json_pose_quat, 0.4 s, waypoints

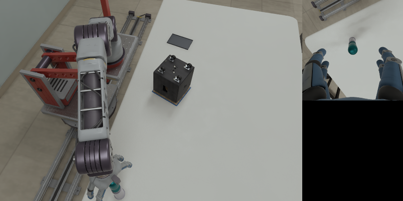R 590 -665 253, -2 1 -100, 36 93 1, 126, tips 18 -74 146, 18 73 147, -18 74 147, -18 -74 147. Base. Camera 764 -795 1001, -14 52 -84, 96 27 0
{"arm": {"position": [0.590, -0.665, 0.253], "rotation": [0.010, -0.181, -0.983, -0.005], "gripper": 0.126, "thumb": [0.018, -0.074, 0.146], "index": [0.018, 0.073, 0.147], "middle": [-0.018, 0.074, 0.147], "ring": [-0.018, -0.074, 0.147]}, "base": [0.000, 0.000, 0.000]}

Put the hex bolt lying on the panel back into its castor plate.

{"arm": {"rotation": [0.007, -0.180, -0.984, -0.004], "index": [0.018, 0.074, 0.146], "middle": [-0.018, 0.074, 0.146]}, "base": [0.000, 0.022, 0.000]}
